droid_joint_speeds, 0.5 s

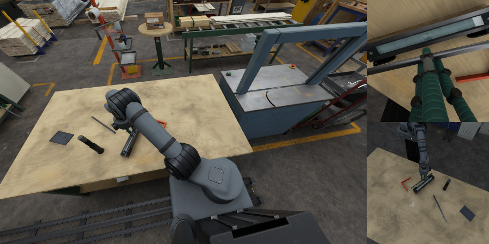R joints -60 20 59 78 -11 48 -69, 490 434 112, 2 4 -100, 100 10 2, 22. Torso joints 815. Base. Camera 10 156 877, 55 -10 -83, -18 -98 0

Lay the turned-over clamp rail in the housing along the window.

[0.00, -0.06, 0.19, -0.10, 0.03, -0.11, 0.01, 0.86, 0.000, 0.000, 0.000, 0.000]
